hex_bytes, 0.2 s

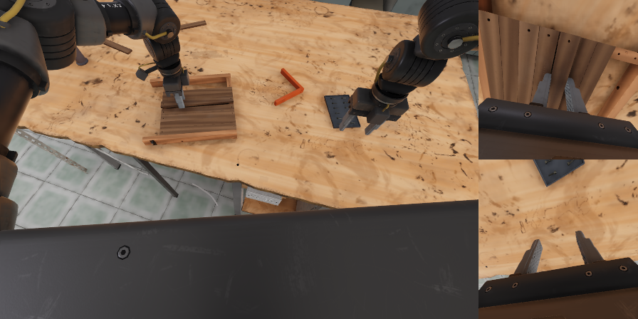R 325 477 330, 0 100 0, 98 0 -19, 60. L -204 560 500, 0 100 -6, -10 6 99, 26. Base. Camera 608, 0 90 44, 100 0 0

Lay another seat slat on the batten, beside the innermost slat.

80080080080080080074C7F97FE8097817FA7FFDD2800800800
